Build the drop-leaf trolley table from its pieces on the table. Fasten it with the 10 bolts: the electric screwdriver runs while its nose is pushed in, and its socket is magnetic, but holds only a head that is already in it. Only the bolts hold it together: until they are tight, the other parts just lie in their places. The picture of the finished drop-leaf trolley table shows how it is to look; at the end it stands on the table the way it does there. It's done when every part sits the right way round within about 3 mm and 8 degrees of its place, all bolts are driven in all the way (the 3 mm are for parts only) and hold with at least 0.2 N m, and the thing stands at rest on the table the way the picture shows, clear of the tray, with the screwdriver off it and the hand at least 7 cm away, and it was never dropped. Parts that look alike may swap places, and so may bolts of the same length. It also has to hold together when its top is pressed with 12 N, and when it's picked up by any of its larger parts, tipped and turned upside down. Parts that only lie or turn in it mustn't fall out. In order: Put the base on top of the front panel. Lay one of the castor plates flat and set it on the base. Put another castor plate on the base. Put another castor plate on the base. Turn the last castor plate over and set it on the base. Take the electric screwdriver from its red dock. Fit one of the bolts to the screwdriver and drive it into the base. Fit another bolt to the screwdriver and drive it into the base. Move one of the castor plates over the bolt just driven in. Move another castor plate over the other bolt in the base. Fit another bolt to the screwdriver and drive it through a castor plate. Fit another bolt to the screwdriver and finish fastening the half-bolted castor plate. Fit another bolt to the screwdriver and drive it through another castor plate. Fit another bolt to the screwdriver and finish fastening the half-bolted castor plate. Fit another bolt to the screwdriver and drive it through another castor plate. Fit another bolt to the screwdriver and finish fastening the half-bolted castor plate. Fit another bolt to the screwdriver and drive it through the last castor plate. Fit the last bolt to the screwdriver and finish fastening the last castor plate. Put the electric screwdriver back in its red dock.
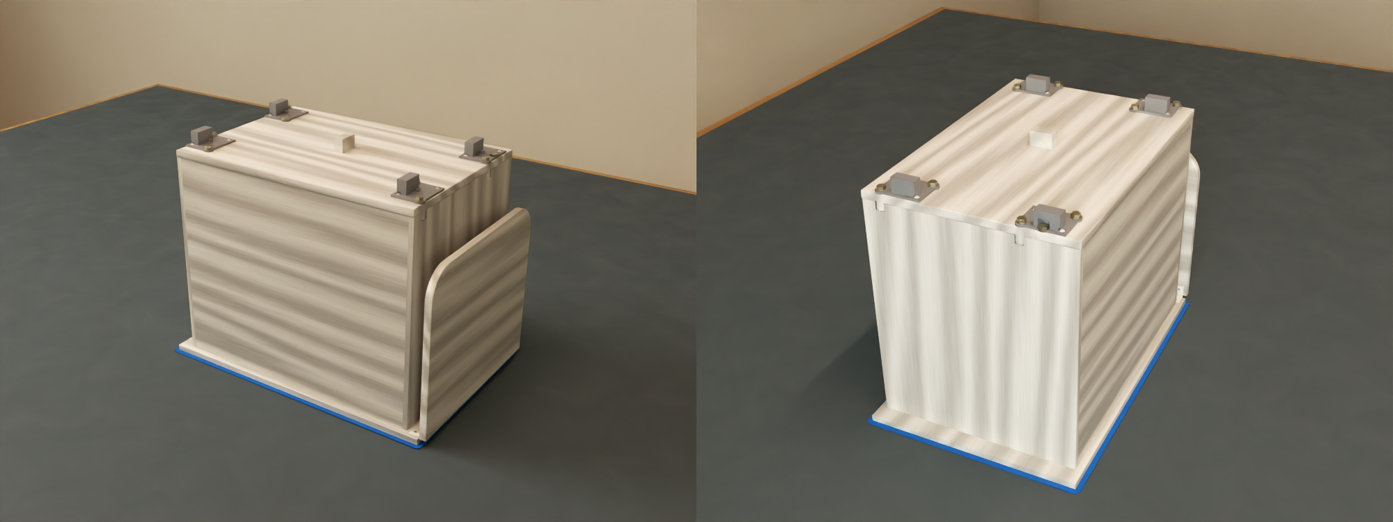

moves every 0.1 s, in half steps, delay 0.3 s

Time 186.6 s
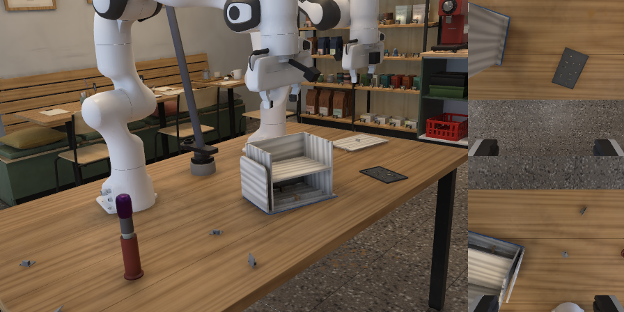C516 R525546519500600500429500429080e424478583 L601551626500600500571500571080e532474722

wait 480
L501504505500500500460
L504510514500500500460
L509518536500502500460
L516528560500504500464
L520536579500504500500
L521542587500504500500
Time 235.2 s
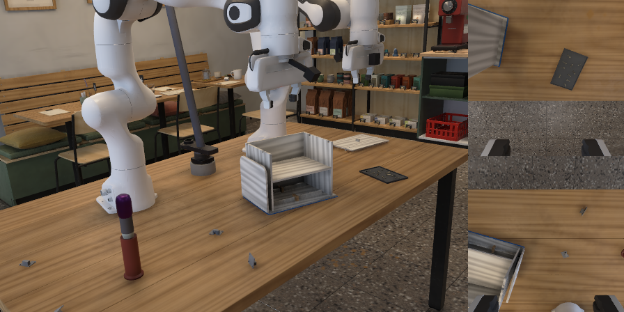C516 R525546519500600500429500429080e424478583 L602552628500600500571500570053e532474722

L524542589500504500500
L523546590500504500500
L524548593500504500500
L525552596500504500500
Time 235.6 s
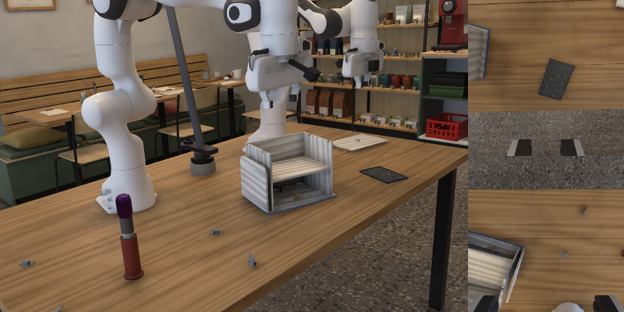C516 R525546519500600500429500429080e424478583 L606560645500600500573500568024e528474729

L527552595501504498500
L528548591501504498500
L526544590501504498500
L521542591500504500500
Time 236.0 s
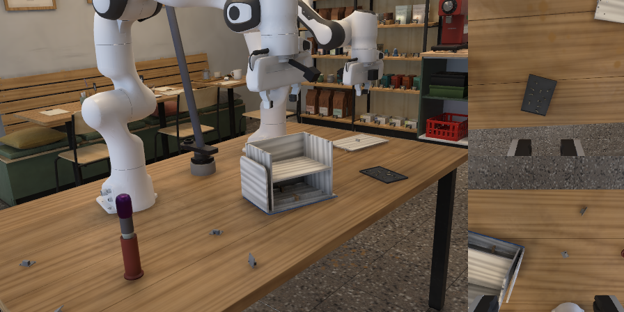C516 R525546519500600500429500429080e424478583 L612571665499600500576501565024e525475735

L518544592500504500500
L521544591501504498500
L524548593501504498500
L528548598503504499500
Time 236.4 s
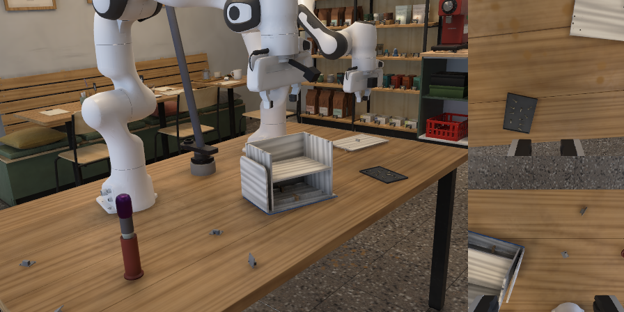C516 R525546519500600500429500429080e424478583 L617580684499600499578501563024e524476737

L527548600502504501500
L524548598500504500500
L521548594501504498500
L521546591501504498500
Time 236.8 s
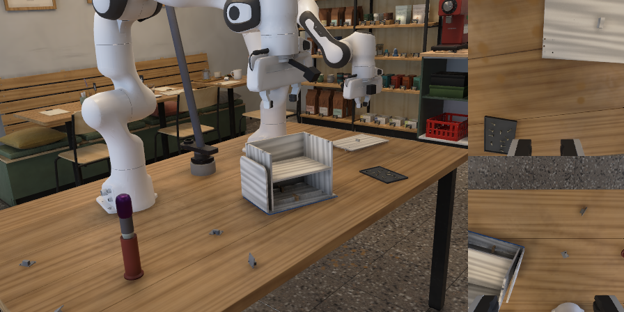C516 R525546519500600500429500429080e424478584 L622590704500600500580500560024e527475737

L521546591501504498500
L522550592
L520556579503502499500
L520562556503502499500
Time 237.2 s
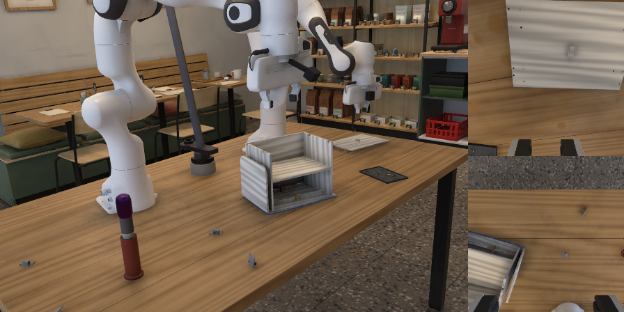C516 R525546519500600500429500429080e424478584 L627600724499600499582501557024e535475735

L516560532
L509548512
L504530500
L502514497
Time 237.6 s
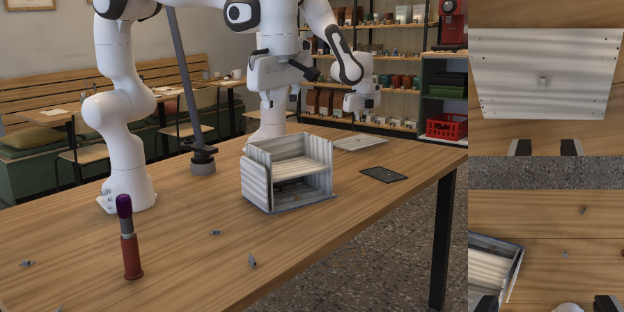C516 R525546519500600500429500429080e424478584 L631612739499600499584501555024e551476728

hold
hold
hold
hold
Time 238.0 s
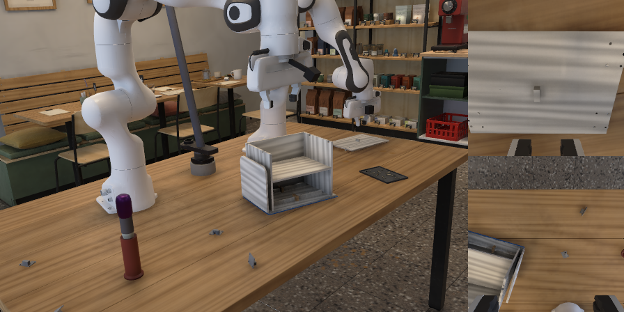C516 R525546519500600500429500429080e424478584 L631617740500600500583500555024e560479721

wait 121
L497506501
L495516501
L490532501
L486548501
L482558503
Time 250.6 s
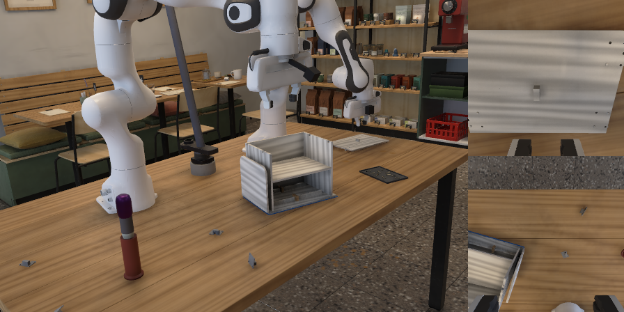C516 R525546519500600500429500430080e424478583 L631618740500600500583500555024e560479721

L485558503
L492550502
L495538501
L499522502
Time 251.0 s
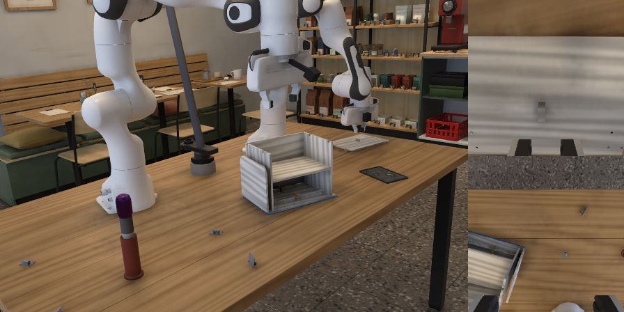C516 R525546519500600500429500429080e424478584 L628627740500600500584500555024e569483717

L500508500
hold
hold
L500500500500500500476
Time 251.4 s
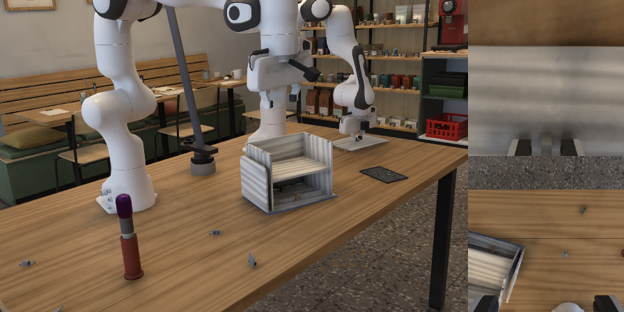C516 R525546519500600500429500429080e424478584 L627635740500600500584500555024e577488716

hold
hold
hold
hold
hold
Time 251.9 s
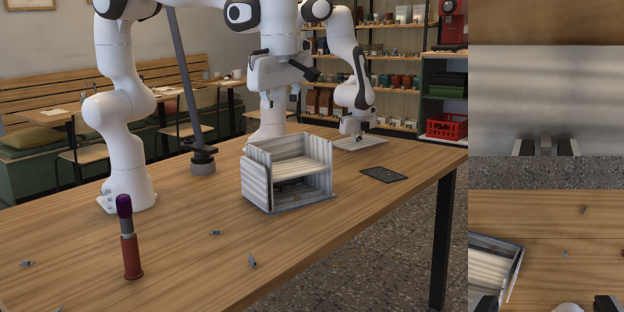C516 R525546519500600500429500429080e424478583 L627635740500600500584500555012e578489716

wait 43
L500496500
L500486500
L501470498500502500500
L499442490500508500500
L494424475500516500500
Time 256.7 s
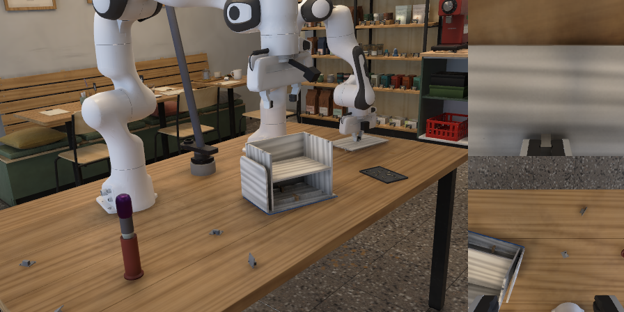C516 R525546519500600500429500429080e424478583 L627635740500600500583500555007e577488716

L484426453500526500500
L471440434500536500500
L468446421500544500500
L466446412499550502500
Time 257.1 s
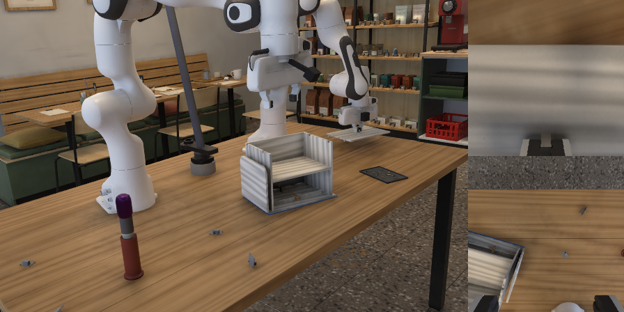C516 R525546519500600500429500430080e424478583 L626622737500600500588500548007e565481718

L466444408499552502500
L467442406497552501500e423498556
L467442406497554501500
L466444408499554502500
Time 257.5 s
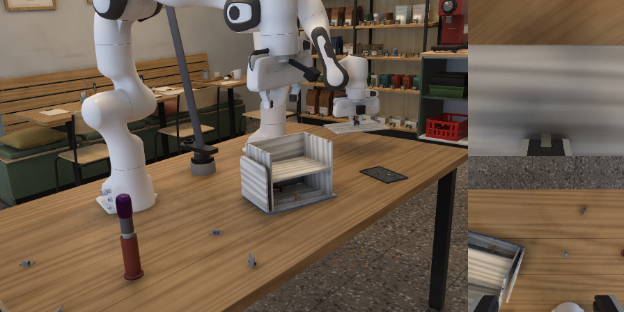C516 R525546519500600500429500429080e424478583 L619611719500600501599500517007e545475730

L466444408500552500500
L466444408499552502500
L466446408497554501500
L463450406497556501500
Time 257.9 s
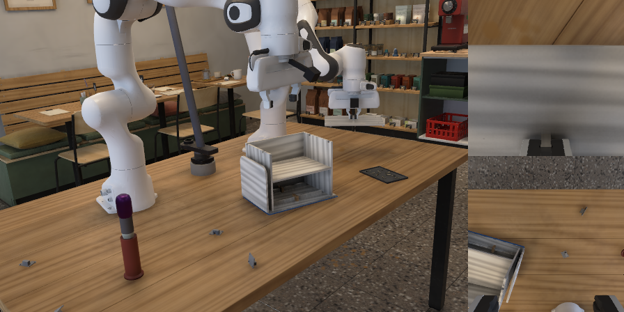C516 R525546519500600500429500429080e424478583 L612600700500600501598500478007e531476741

L458452406499556502500
L453450407499556502500
L449454405499558502500
L450462403499558502500
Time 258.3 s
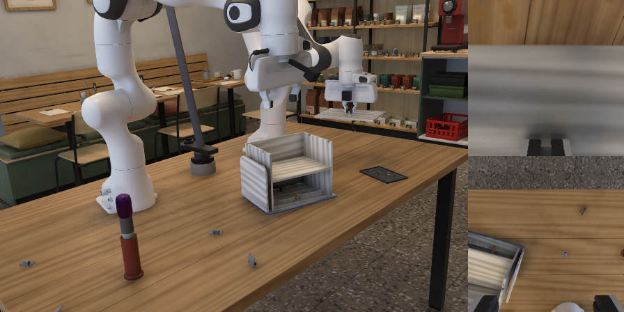C516 R525546519500600500429500429080e424478583 L604589681500600500581500442007e526478748

L446470403499558502500
L443472404497560501500
L437476407497560501500
L435482410499560502500
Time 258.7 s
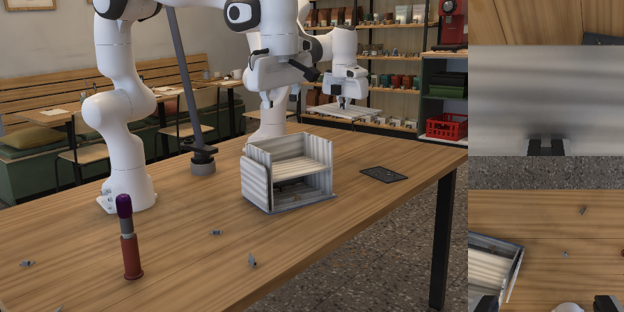C516 R525546519500600500429500429080e424478583 L593580661500600501551501414007e530478750

L427486411500560500500
L423488410500562500500
L420490411499562502500
L420492415499560502500
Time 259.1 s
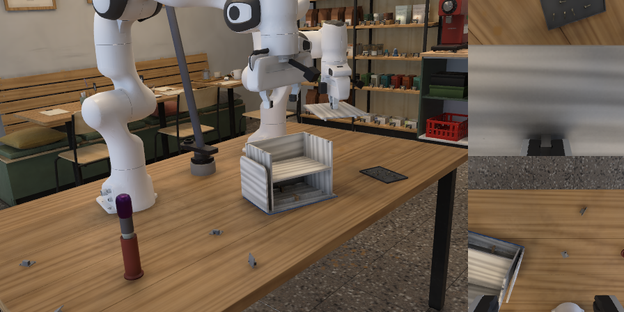C516 R525546519500600500429500429080e424478583 L580576643500600501509501400007e536477744

L422494417499560502500
L425496414499560502500
L425498414499560502500
L424498416499560502500
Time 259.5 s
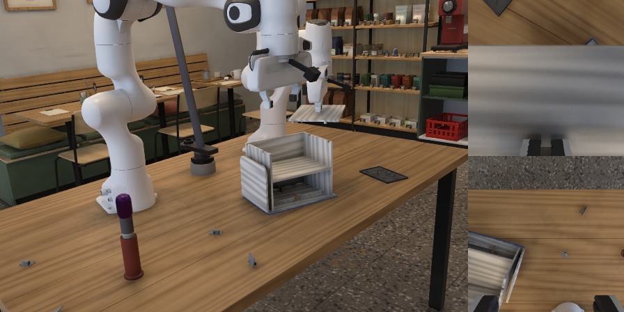C516 R525546519500600500429500429080e424478583 L563574625500600501465501406007e539475733

L425502419497558501500
L428506421497554501500
L442528438499544502500
L458550457499530502500
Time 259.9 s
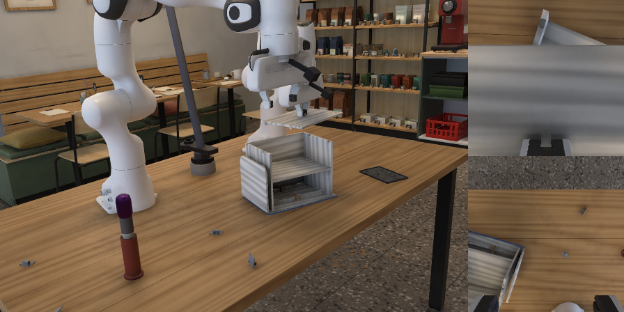C516 R525546519500600500429500429080e424478583 L547574608500600501428501431007e537474718

L478554478499516502500
L492540490
L501522498
hold
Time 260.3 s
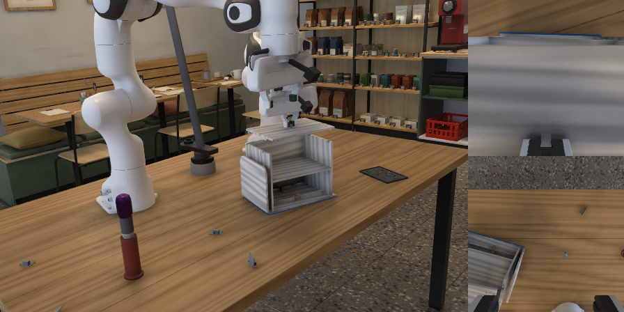C516 R525546519500600500429500429080e424478584 L536581597500600501411500454007e533476704

hold
hold
hold
L500500500
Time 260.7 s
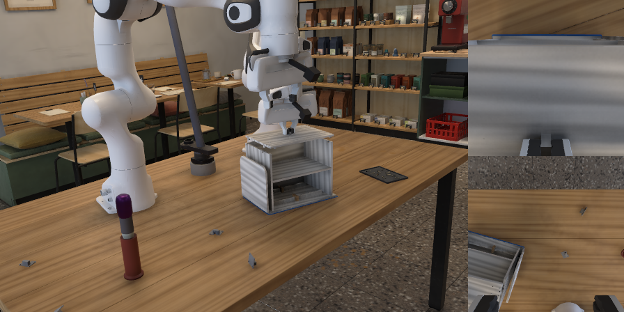C516 R525546519500600500429500429080e424478583 L536585596500600500411500455007e532477701

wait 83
L500502500
L497512501
L497518501
L499516502
L500510500
L500506500
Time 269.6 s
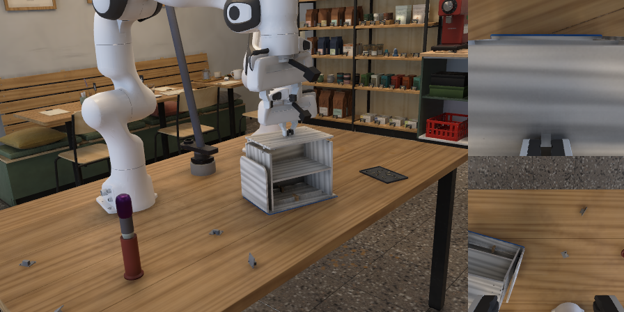C516 R525546519500600500429500429080e424478583 L536587596500600500411500455007e532478700

L500504500
hold
hold
hold
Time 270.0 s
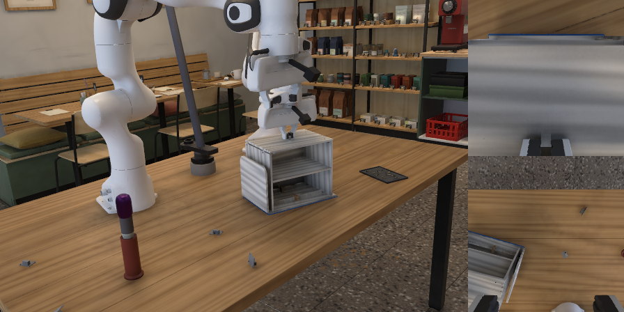C516 R525546519500600500429500429080e424478583 L536589596500600500411500455007e531478699

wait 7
L499500502
L497502501
L497502501
L498502499
L498502499
L499500497
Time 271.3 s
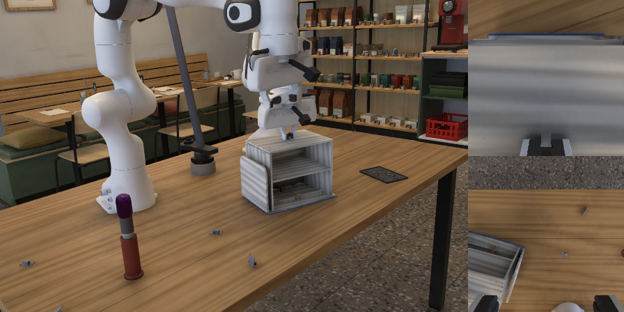C516 R525546519500600500429500429080e424478583 L536589596500600500411500455007e531478699

L499500497
L501500498
L501502498
L502502501
hold
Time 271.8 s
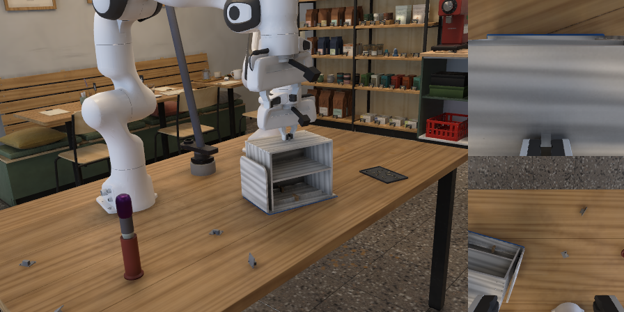C516 R525546519500600500429500429080e424478583 L535590596500600500411500455007e531478698

L499502502
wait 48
R500502500500500500470 L499504502500500500517
R498510496499496502500
R493522491500490504500 L499500502
R489542484497482510500 L500488500
R483560478496474514500 L503472499
R480578472496466519500 L509458508
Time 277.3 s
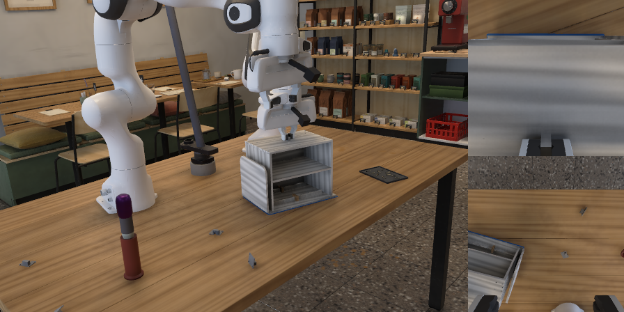C516 R525547519499600500430500429079e424478583 L535590596500600500411500455016e531478698

R475588464497462521500 L520454521500498500500
R472592465498460522500 L538466538500496500500
R468590465501460522500 L552488554500494500500
R469588466501462522500 L566500565502494501500
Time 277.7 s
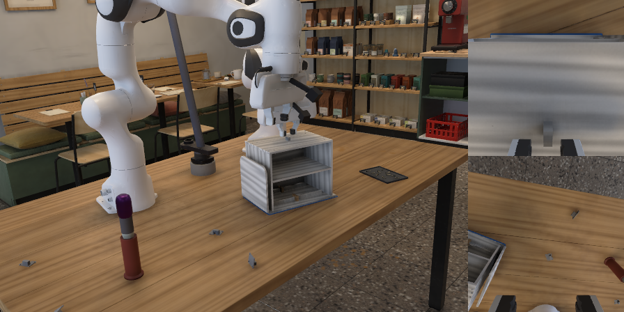C516 R521559515490599497445492417050e428479580 L536585597500600500411500455024e532477702

R470592464502462524500 L574500572502494501500
R470594464504462525500 L578500576500492500500e526496566
R470592464505462524500 L577498578500492500500
R472590465506462525500 L580500577503492499500
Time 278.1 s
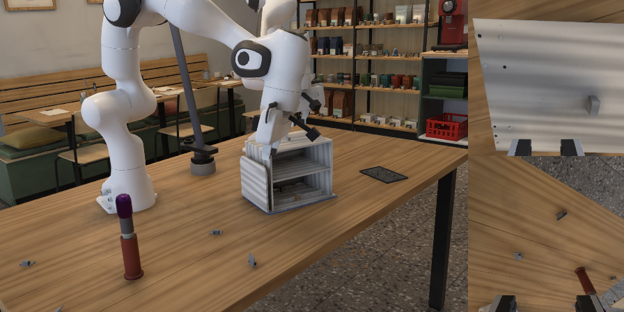C516 R515578507475597492474486405050e435484574 L546581607500600500412500452024e536475713

R474590466508464526500 L581500576503492499500
R471592467508466526500 L578498576501492498500
R472592469509468524500 L575496577500494500500
R477588477508474518500 L574496579500492500500
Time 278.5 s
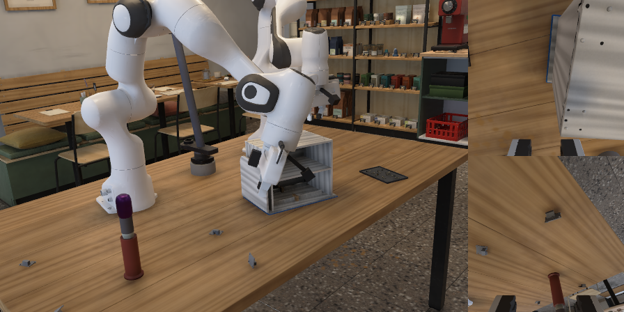C516 R508598499461591487505488401050e443491566 L563580624499600500415499447024e540475727

R481578484506482513500 L574500579501492498500
R489554491 L575502577501492498500
R495536497499498502500 L577504578503492499500
R501514498 L580502577503492499500
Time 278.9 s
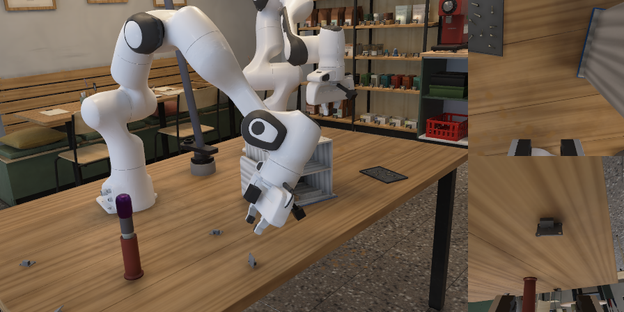C516 R502617493449584483529498404050e451501558 L579580640499600499418499443024e541476740

R500506500500500500500 L581504576503492499500
L577502574501492498500
R500500500 L568500570501492498500
L548494552
